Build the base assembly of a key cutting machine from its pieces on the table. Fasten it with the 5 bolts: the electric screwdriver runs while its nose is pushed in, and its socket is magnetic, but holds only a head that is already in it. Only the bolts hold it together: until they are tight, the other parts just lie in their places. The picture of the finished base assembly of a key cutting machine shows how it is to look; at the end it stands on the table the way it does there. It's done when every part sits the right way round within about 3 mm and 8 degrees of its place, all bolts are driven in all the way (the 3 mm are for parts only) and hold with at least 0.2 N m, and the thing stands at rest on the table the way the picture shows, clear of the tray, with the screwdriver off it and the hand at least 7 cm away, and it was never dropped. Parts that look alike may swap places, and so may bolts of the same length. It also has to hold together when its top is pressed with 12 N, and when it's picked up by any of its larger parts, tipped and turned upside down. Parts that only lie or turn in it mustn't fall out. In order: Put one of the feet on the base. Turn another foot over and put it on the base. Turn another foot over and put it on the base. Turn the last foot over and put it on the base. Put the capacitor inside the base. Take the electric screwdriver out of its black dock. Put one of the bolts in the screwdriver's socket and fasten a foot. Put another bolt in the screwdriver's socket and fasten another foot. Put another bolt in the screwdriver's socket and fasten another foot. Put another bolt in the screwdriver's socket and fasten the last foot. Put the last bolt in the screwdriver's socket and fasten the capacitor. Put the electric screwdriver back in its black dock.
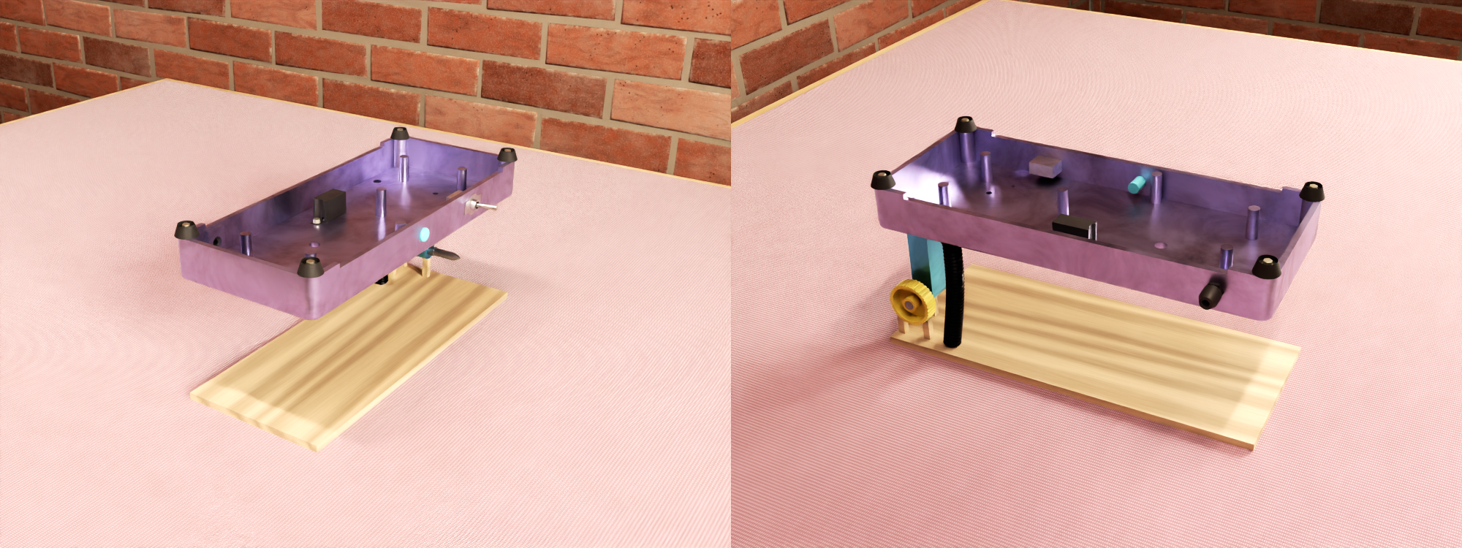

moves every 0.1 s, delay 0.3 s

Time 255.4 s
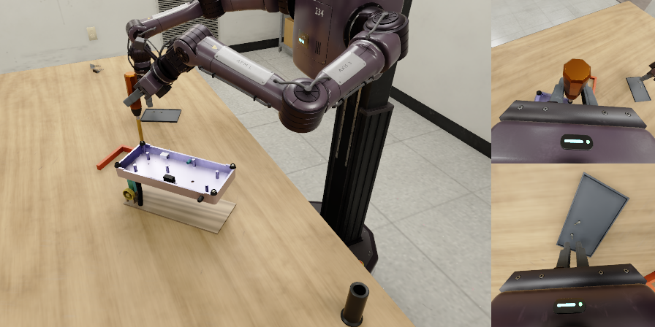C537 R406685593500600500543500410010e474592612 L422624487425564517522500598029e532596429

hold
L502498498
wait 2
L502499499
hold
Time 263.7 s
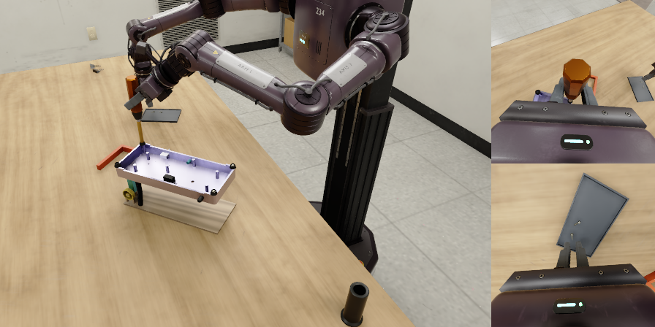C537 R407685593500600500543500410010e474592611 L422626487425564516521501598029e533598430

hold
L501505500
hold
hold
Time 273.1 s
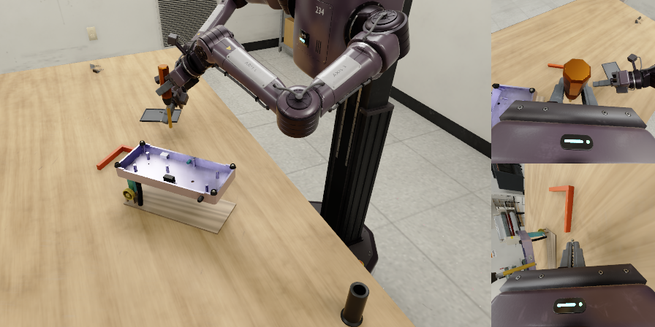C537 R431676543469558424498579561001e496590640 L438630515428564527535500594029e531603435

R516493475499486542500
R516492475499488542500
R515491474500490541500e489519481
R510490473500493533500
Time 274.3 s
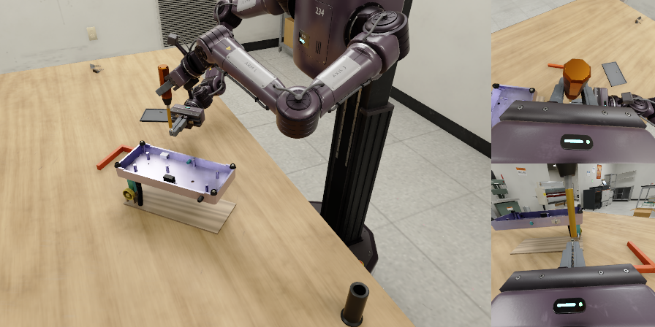C537 R442667513465511407407500536001e487605626 L438630515428564527535500594029e531603435

hold
hold
L503499499
L504500499
L504500499
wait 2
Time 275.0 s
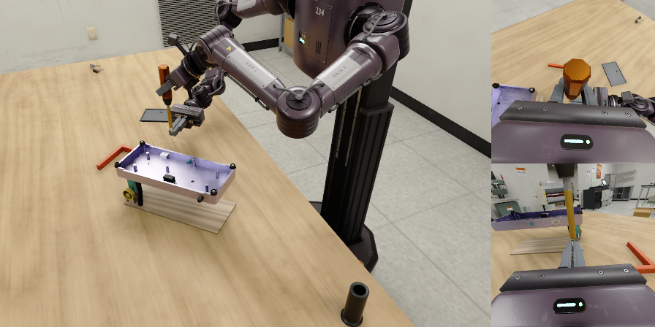C537 R442667513465511407407500536001e487605626 L439630515428564527535500594029e531604435

hold
L502499499
L502502499
L502505499
L502505499
L502506500
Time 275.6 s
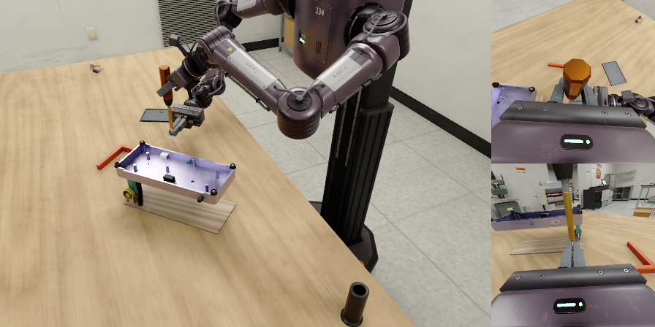C537 R442667513465511407407500536001e487605626 L439631515428564527535500594029e531604435

L502506500
L502505500
hold
L502504499
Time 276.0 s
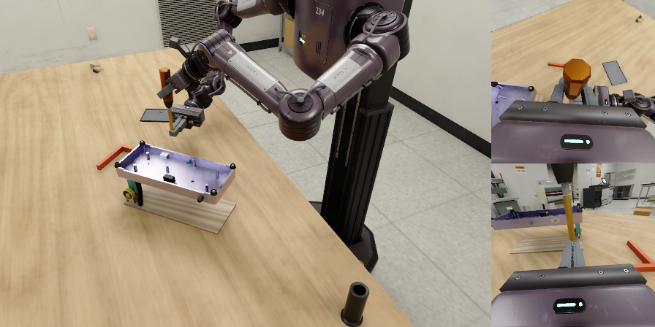C537 R442668513465512407407500536001e487605626 L439633514428564527535500594029e532605434

L502505499
R501497499 L502505500
hold
L502504500
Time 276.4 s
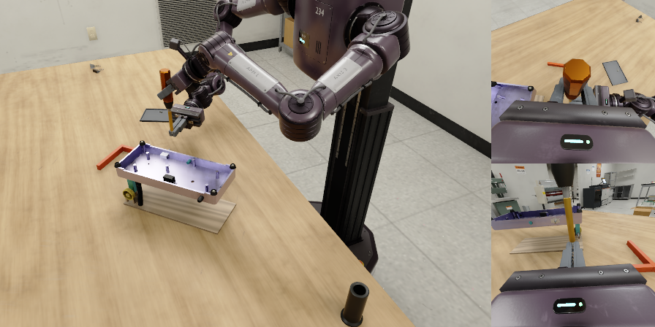C537 R442668513465512407407500536001e487605626 L439633514428564527535500594029e532605434

L502504500
L502505500
L502505500500501500500
hold
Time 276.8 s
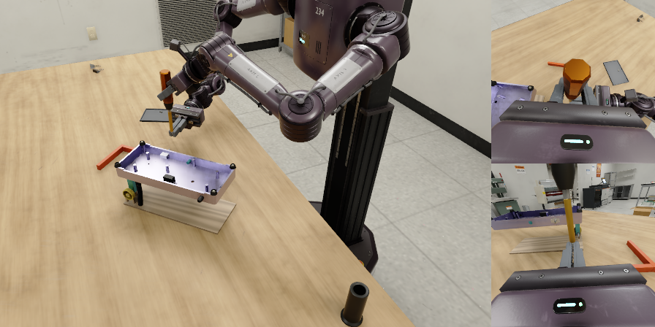C537 R442668513464512407407500536002e487605626 L439634514428564527535500594029e532606434

hold
hold
hold
hold
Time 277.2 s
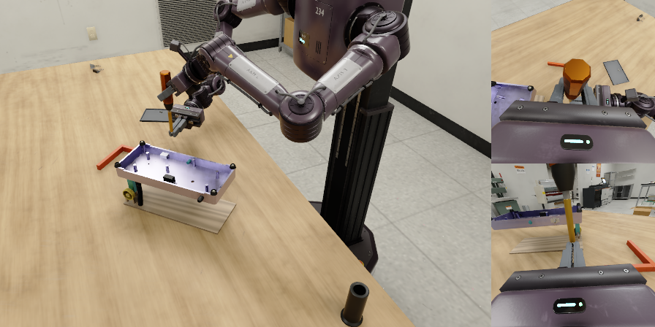C537 R442668513464512407407500536002e487605626 L439634514428564527535500594029e533606434

hold
hold
hold
R502497499499500501515
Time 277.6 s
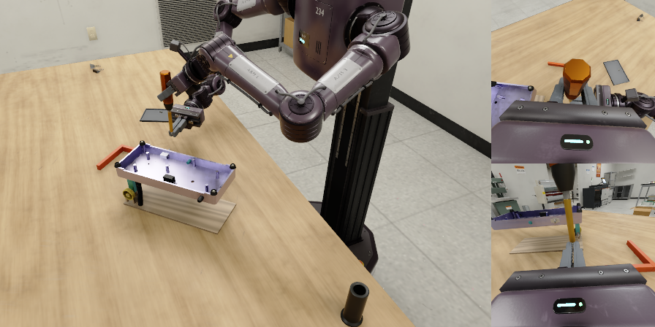C537 R442668513464512407407500536002e487605626 L439634514428564527535501594029e533606434

R501497499499500501510
hold
hold
R502496499
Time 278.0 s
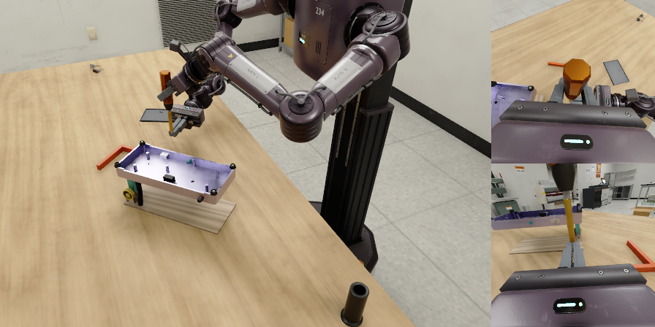C537 R442668513464511407407500536002e487605626 L439634514428564527535500594029e532606434

hold
hold
hold
hold
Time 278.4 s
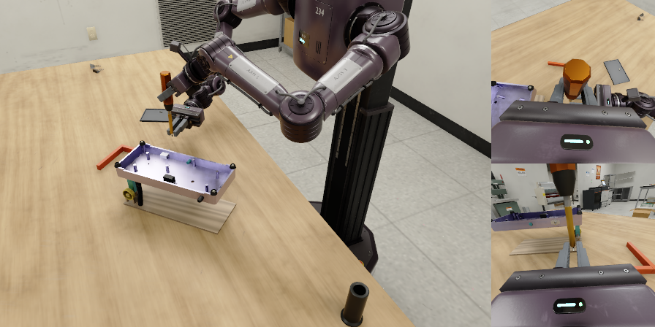C537 R442666512464510407407499536012e487605626 L439636514428564527535500593029e533606434

hold
hold
hold
hold
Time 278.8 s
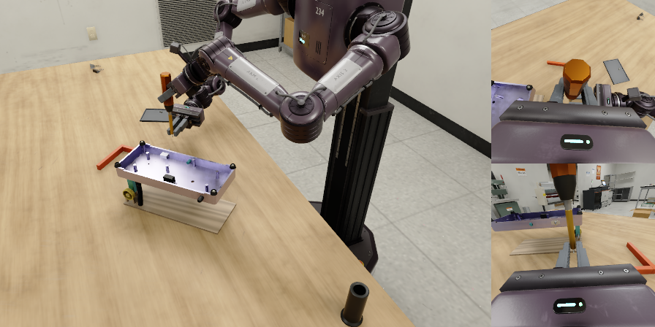C537 R442667513464510407407500536012e487605626 L439636515428564527535500593029e533606434

hold
hold
hold
hold
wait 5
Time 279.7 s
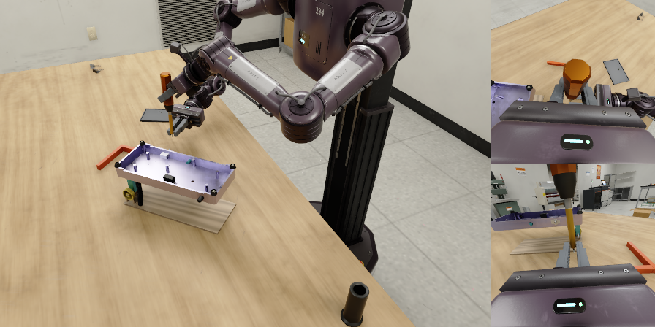C537 R442667513464510407407500536012e487605626 L439636515428564527535500593029e533606434

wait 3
R503500504 L502495499
R505502510500500499500 L501490499
R505504519500501492500 L501485498
R503505527499503483500 L500482496500499500500
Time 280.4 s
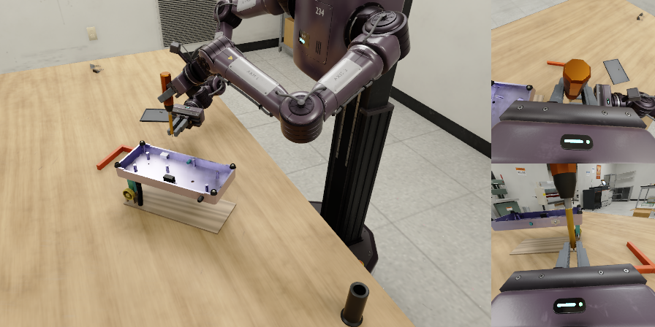C537 R442667513464510407407500536012e487605626 L439636515428564527535500593029e533606434

R499505528498506472500 L497480489500497500500
R495505525497509461503 L493478481500495500500
R492504521496511457500 L488476472500493500500
R490503520496512456500 L485474465500491500500
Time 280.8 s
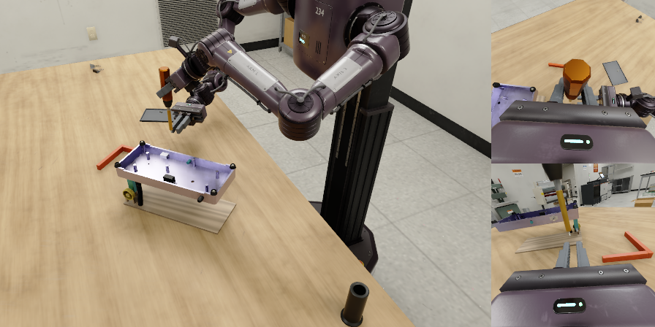C537 R443670523464516408410518539012e492600633 L438629513428564526534500594029e531603434

R490503521497514456500 L484473461500490500500
R491503521498517457503 L483475460500490500500e497482496
R492503522498519458495 L481479459500490500500
R491504523498521459500 L480484457500490501500
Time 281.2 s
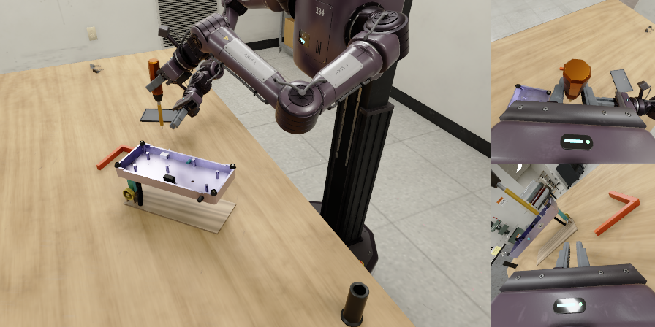C537 R440671531464532412441565548012e495595638 L433620502426564519525500597029e530599433

R491504523498523460500 L480491457500490501500
R491504523498525461505 L480497456499489500500
R491503523499527463500 L481501457499490500500
R491502523500529464500 L482504459500491501500
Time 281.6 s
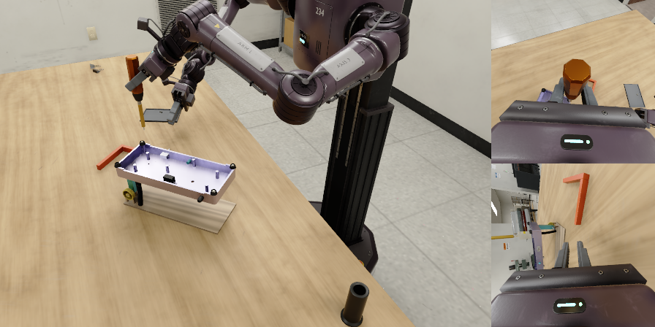C537 R435674543468553422516585551014e498589642 L422611482424564506508500600029e530592431

R493501523500531465500 L486508466500492501500
R493501523501532466500e494496496 L491513477500494500500
R492502523501533468500 L495516489
R492502522502535470500 L498515496500499501500
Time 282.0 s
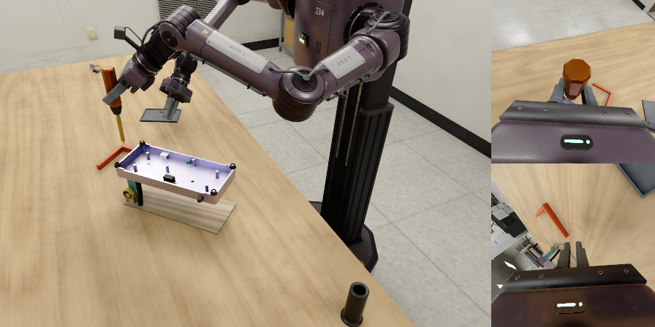C537 R431675552471567432571563532010e499587643 L414612465424564496495500600029e529591431

R492502523503537471500 L501510499
R492501524503538473500
R492502524503539476500
R492502524504540477500
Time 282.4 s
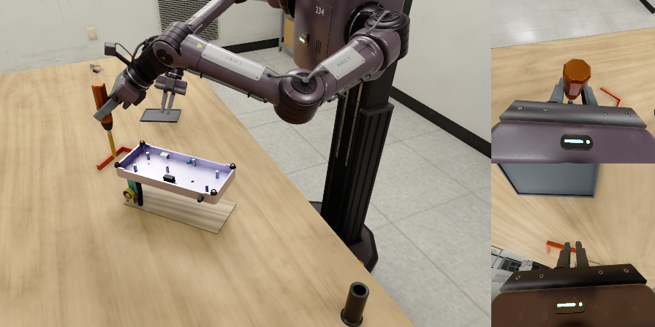C537 R427677562477581446597519487010e497586641 L410619459424564491489500599029e530593431

R491501523505541479500e483503485
R491500523507541481500
R492500523507542483500 L502499499
R493501523507543485500
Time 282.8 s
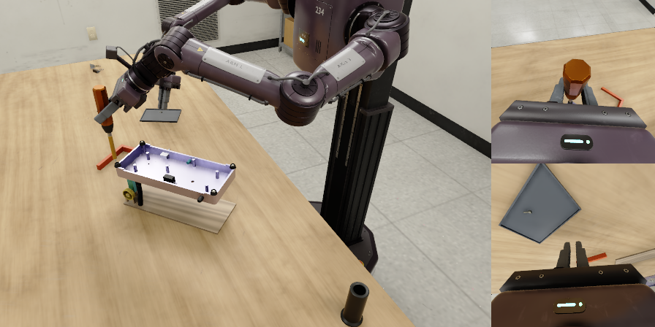C537 R423678573483591462573485433010e493587638 L410620459424564491489500599029e530593431

R493501524508544487500
R494500524509544489500
R494503521509541491500e482504478
R495509517509535493500 Le497497502
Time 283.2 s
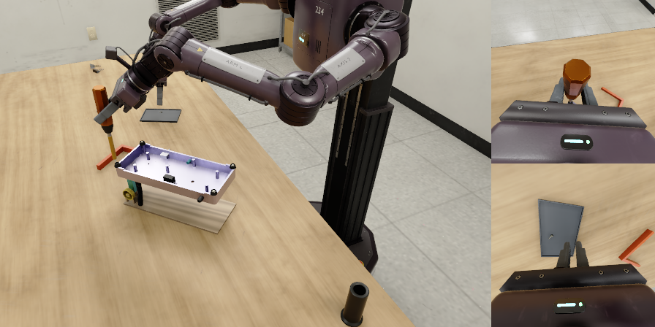C537 R418678585491598482503483402010e486589631 L410621459424564491489500599029e530593431

R496512512506524496500
R499514505503511498500 L502497499500500500500
R501510501
R502503500
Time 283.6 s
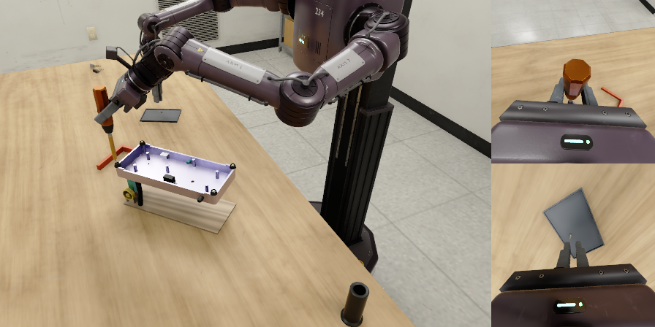C537 R415682594499600498447498415010e480591623 L410620459424564491489500599029e530592431

R502499500500500501500
hold
R502499499500500500500
L502499500
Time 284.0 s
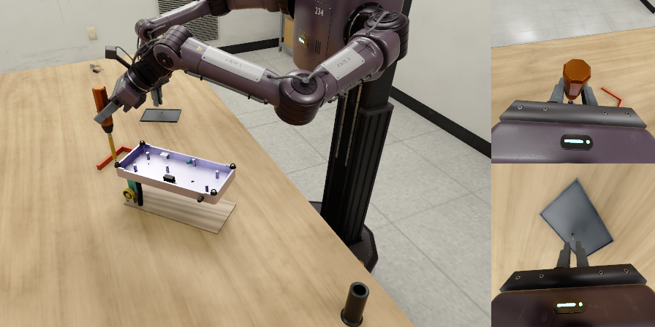C537 R414686595500600500442500418010e479592621 L410620459424564491489500599029e530592431

hold
hold
hold
hold
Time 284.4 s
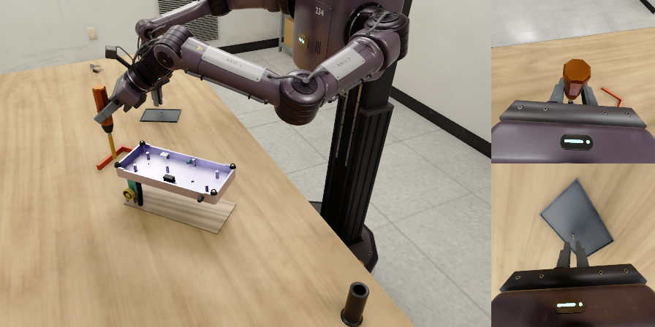C537 R415686595500600500442500419010e480592622 L410620459424564491489500599029e530592431

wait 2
L502499500
L502502500
L503503500
L503501500
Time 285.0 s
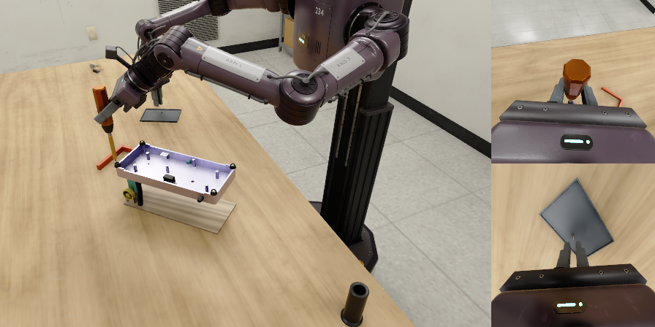C537 R415686595500600500442500419010e480592622 L410621459424564491489500599029e530592431

hold
hold
hold
hold
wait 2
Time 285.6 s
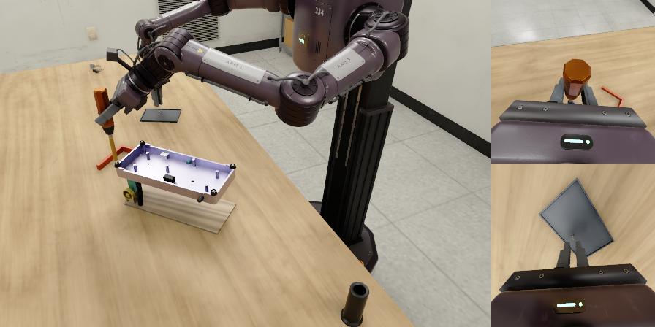C537 R415686595500600500442500419010e480592622 L410622459424564491489500599029e531593431

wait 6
L503499500
hold
hold
L502500499
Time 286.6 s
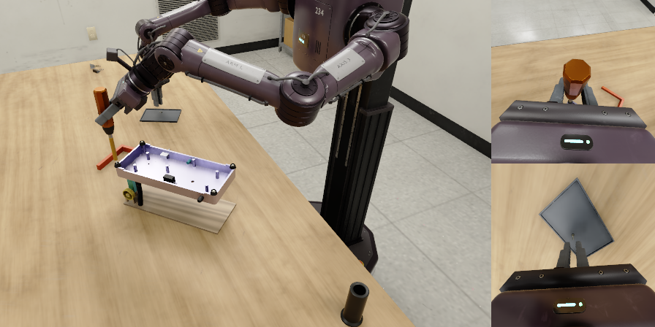C537 R415686595500600500442500419010e480592622 L410622459424564491489500599029e530593431

hold
hold
L503499500
hold
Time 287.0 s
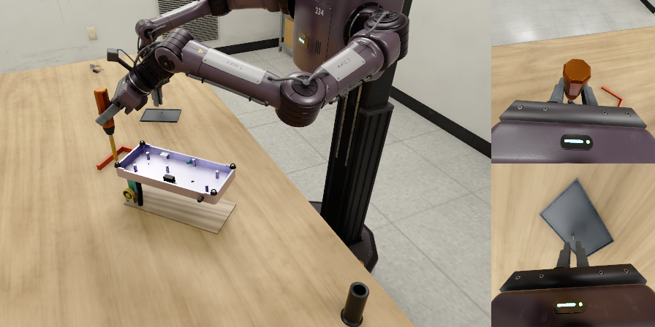C537 R415686595500600500442500419010e480592622 L410622459424564491489500599029e531593430

L502499500
L501500500
hold
L502501500
